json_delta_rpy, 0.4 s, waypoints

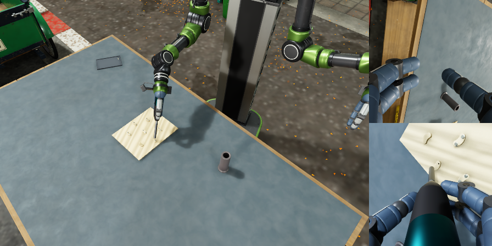R 584 -181 131, 47 9 -88, -75 -48 -45, 21, tips 0 -20 144, 12 20 146, -12 17 146. L 401 542 257, 54 -8 -84, 82 -15 55, 26, tips 0 22 146, 12 -21 147, -12 -21 147. Base. Camera 1194 251 992, -56 -28 -78, -44 90 0

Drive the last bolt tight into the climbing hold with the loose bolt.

{"right": {"position": {"x": -99.4, "y": -127.2, "z": 24.3}, "rotation": {"roll": -1.3, "pitch": 7.3, "yaw": 0.0}, "grip": 0.05, "thumb": {"thumb_x": 0.0, "thumb_y": 18.6, "thumb_z": -7.3}, "index": {"index_x": 0.0, "index_y": -20.3, "index_z": -8.6}, "middle": {"middle_x": 0.0, "middle_y": -15.1, "middle_z": -6.4}}, "left": {"position": {"x": -0.5, "y": -0.1, "z": 0.0}, "grip": 0.21, "thumb": {"thumb_x": 0.0, "thumb_y": 0.1, "thumb_z": 0.0}, "index": {"index_x": 0.0, "index_y": 0.7, "index_z": -0.1}, "middle": {"middle_x": 0.0, "middle_y": 0.0, "middle_z": -0.1}}, "base": {"forward": 0.0, "left": -0.1, "turn_left": 0.0}}
